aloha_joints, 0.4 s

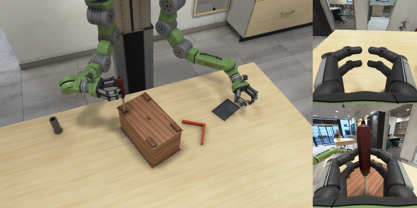R joints 40 -19 64 71 139 -120 68, 500 -224 1107, 50 86 8, 87 -50 -2, 19, tips 18 -18 145, 18 17 145, -18 17 145, -18 -18 145. L joints 35 -12 48 64 69 -49 45, 650 427 909, 97 0 -25, 0 -100 0, 12, tips 18 14 131, 18 -14 130, -18 -14 131, -18 14 130. Torso joints 655. Base. Camera 1341 -361 1988, -61 23 -76, 34 94 0
[0.611, -0.211, 0.830, 1.111, 1.201, -0.854, 0.787, 0.09, 0.018, 0.014, 0.131, 0.018, -0.014, 0.130, -0.018, -0.014, 0.131, -0.018, 0.014, 0.130, 0.690, -0.332, 1.117, 1.234, 2.418, -2.088, 1.184, 0.15, 0.018, -0.018, 0.145, 0.018, 0.017, 0.145, -0.018, 0.017, 0.145, -0.018, -0.018, 0.145, 0.655, 0.000, 0.000, 0.000]

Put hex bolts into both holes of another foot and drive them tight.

[0.610, -0.212, 0.830, 1.111, 1.200, -0.853, 0.787, 0.09, 0.018, 0.014, 0.131, 0.018, -0.013, 0.130, -0.018, -0.014, 0.131, -0.018, 0.013, 0.131, 0.690, -0.332, 1.117, 1.233, 2.418, -2.089, 1.185, 0.03, 0.018, 0.004, 0.135, 0.018, -0.017, 0.127, -0.018, -0.017, 0.127, -0.018, 0.016, 0.127, 0.655, 0.000, 0.000, 0.000]
